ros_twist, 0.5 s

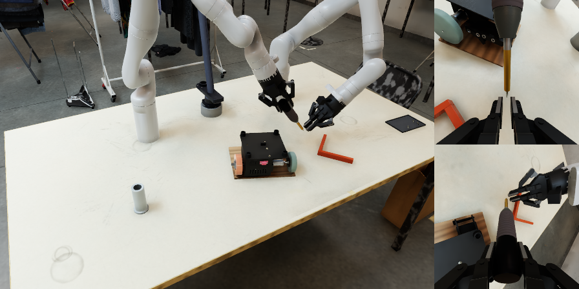R 405 78 221, 19 49 -85, 54 67 51, 33. L 390 246 79, -23 -63 -75, -97 9 22, 12. Camera 1190 -627 787, -71 39 -59, 48 88 1

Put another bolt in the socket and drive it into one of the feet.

right_twist: {linear: {x: -0.009, y: -0.046, z: 0.077}, angular: {x: -0.17, y: -0.03, z: 0.00}}
right_gripper: {position: 0.024}
left_twist: {linear: {x: 0.034, y: 0.143, z: 0.052}, angular: {x: 0.56, y: -0.12, z: 0.36}}
left_gripper: {position: 0.012}
